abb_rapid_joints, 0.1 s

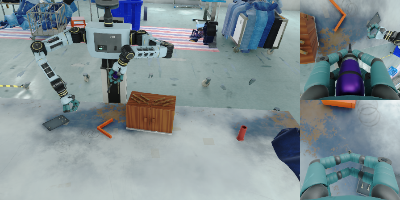R joints 69 59 -101 99 -87 41 -120, 464 -192 825, 13 44 -89, 89 -44 -9, 0, tips 19 -5 108, 19 5 109, -19 6 109, -19 -6 109. L joints 90 45 -80 102 -69 83 -34, 447 82 1083, -13 -41 -90, 0 -91 42, 9, tips 18 12 129, 19 -13 130, -19 -6 129, -19 6 130. Torso joints 739. Base. Camera 1777 289 1832, -83 2 -56, -1 100 5
T_ROB_R: MoveAbsJ [69.5,59.4,-101.1,99.2,-87.1,41.2,-120.1], vmax, fine, tool0;
T_ROB_R: g_MoveTo 0.0;
T_ROB_R: Set_thumb [18.6,-5.0,108.5];
T_ROB_R: Set_index [18.6,4.9,108.6];
T_ROB_R: Set_middle [-18.6,5.7,108.8];
T_ROB_R: Set_ring [-18.6,-5.6,108.8];
T_ROB_L: MoveAbsJ [89.6,44.8,-79.7,101.5,-68.7,83.1,-34.0], vmax, fine, tool0;
T_ROB_L: g_MoveTo 8.8;
T_ROB_L: Set_thumb [18.3,12.4,129.4];
T_ROB_L: Set_index [18.6,-12.6,129.9];
T_ROB_L: Set_middle [-18.6,-6.2,129.3];
T_ROB_L: Set_ring [-18.6,5.8,129.7];
Set_torso [738.8];
Set_base [0.0,0.0,0.0];

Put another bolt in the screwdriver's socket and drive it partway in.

T_ROB_R: MoveAbsJ [66.2,60.0,-99.3,102.8,-84.3,34.8,-125.7], vmax, fine, tool0;
T_ROB_R: Set_thumb [18.6,-2.5,106.8];
T_ROB_R: Set_index [18.6,-0.1,104.6];
T_ROB_R: Set_middle [-18.6,-0.1,105.0];
T_ROB_R: Set_ring [-18.6,0.3,104.9];
T_ROB_L: MoveAbsJ [81.7,43.6,-80.2,100.1,-69.2,73.7,-38.4], vmax, fine, tool0;
T_ROB_L: g_MoveTo 0.0;
T_ROB_L: Set_thumb [16.0,-13.2,113.5];
T_ROB_L: Set_index [24.6,28.4,94.9];
T_ROB_L: Set_middle [-10.6,16.9,114.2];
T_ROB_L: Set_ring [-10.6,-21.1,110.7];
